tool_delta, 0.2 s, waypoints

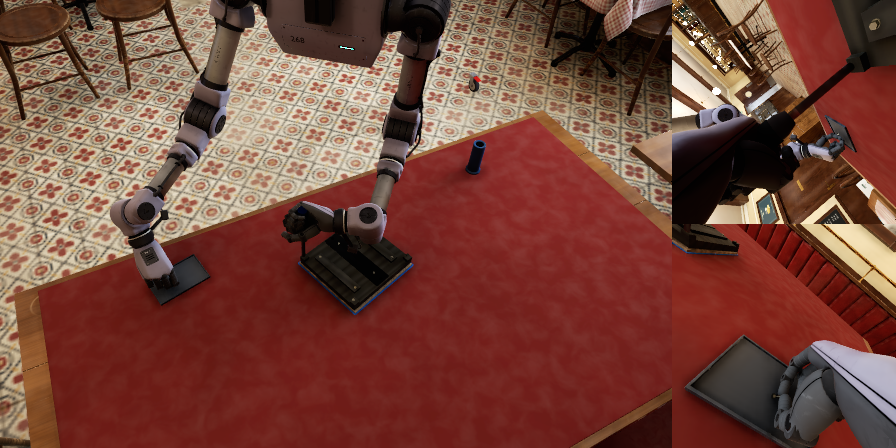R -453 1201 789, -1 100 0, 57 0 -82, 0, tips 16 40 108, 21 51 109, 5 44 71, -11 41 62, -27 39 56. L -135 1027 810, -84 5 -54, 54 -10 -84, 0, tips 34 -64 103, 21 -39 66, 5 -38 67, -11 -33 62, -26 -31 59. Base. Camera 1205, 0 77 64, 100 0 0

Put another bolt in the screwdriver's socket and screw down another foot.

R501499493t502503499i500497498m500500500r500500500l500500499 L496499498500499501500t500499499i498493493m503492489r502491493l500490489
